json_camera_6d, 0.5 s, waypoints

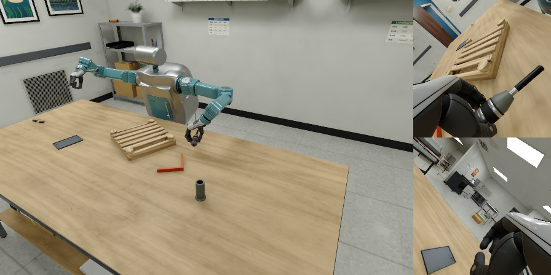R -830 -305 1597, -6 100 8, -17 7 -98, 1, tips 18 35 106, 19 58 107, 6 44 74. L -64 14 1396, 2 87 49, 99 4 -10, 26, tips 15 -27 124, 23 -68 125, 6 -67 125. Base. Camera 761, -2 -87 -49
{"right": {"position": [-0.830, -0.305, 1.597], "rotation": [0.984, 0.070, -0.164, -0.169, 0.066, -0.983], "gripper": 0.001, "thumb": [0.018, 0.035, 0.106], "index": [0.019, 0.058, 0.107], "middle": [0.006, 0.044, 0.074]}, "left": {"position": [-0.064, 0.014, 1.396], "rotation": [0.104, -0.487, 0.867, 0.994, 0.036, -0.099], "gripper": 0.026, "thumb": [0.015, -0.027, 0.124], "index": [0.023, -0.068, 0.125], "middle": [0.006, -0.067, 0.125]}, "base": [0.000, 0.000, 0.000]}

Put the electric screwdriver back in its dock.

{"right": {"position": [-0.830, -0.305, 1.597], "rotation": [0.984, 0.070, -0.164, -0.169, 0.066, -0.983], "gripper": 0.001, "thumb": [0.018, 0.035, 0.106], "index": [0.019, 0.058, 0.107], "middle": [0.006, 0.044, 0.074]}, "left": {"position": [-0.067, -0.064, 1.351], "rotation": [0.105, -0.488, 0.866, 0.994, 0.037, -0.099], "gripper": 0.012, "thumb": [0.018, -0.064, 0.108], "index": [0.021, -0.048, 0.119], "middle": [0.005, -0.049, 0.117]}, "base": [0.000, 0.000, 0.000]}
